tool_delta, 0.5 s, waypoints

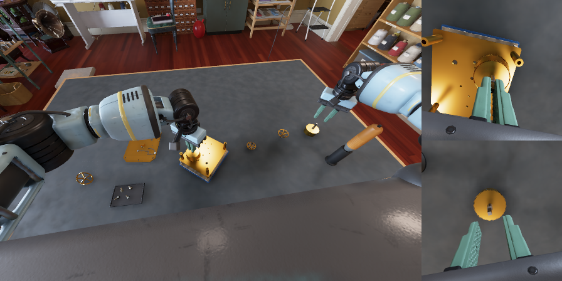R 492 487 469, 0 100 0, -82 0 58, 32. L -72 487 309, 1 100 0, -84 1 54, 5. Camera 593, 0 82 57, 100 0 0

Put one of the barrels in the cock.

R500500500 L500500496500500500495
